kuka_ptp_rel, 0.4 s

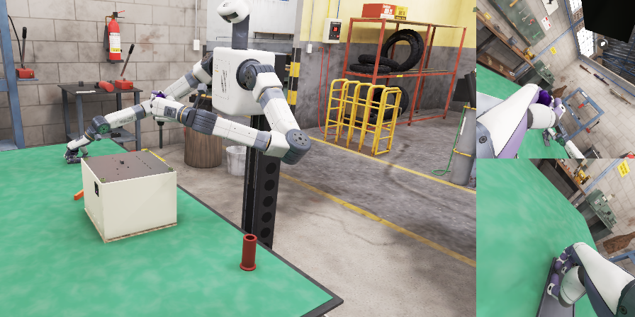R joints 43 31 -46 51 28 -35 24, 715 -369 0, 11 -11 -99, 99 -5 12, 2, tips 18 34 106, 18 60 108, 6 43 74, -10 40 66, -22 39 60. L joints -2 54 7 115 138 -36 15, 482 234 415, -1 -100 9, -99 -1 -14, 0, tips 35 -64 102, 20 -38 67, 5 -37 67, -9 -33 63, -22 -31 60. Torso joints 739. Base. Camera 844 1512 655, -45 -83 -32, -89 46 5

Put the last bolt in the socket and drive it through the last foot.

R: PTP_REL {A1 0.04, A2 0.10, A3 0.07, A4 0.07, A5 0.13, A6 -0.06, A7 -0.16}
R: GRIP(3.9)
R: SET_thumb({thumb_x -1.1, thumb_y 0.8, thumb_z -1.2})
L: PTP_REL {A1 -0.11, A2 -0.01, A3 0.11, A4 0.06, A5 0.02, A6 -0.01, A7 -0.02}
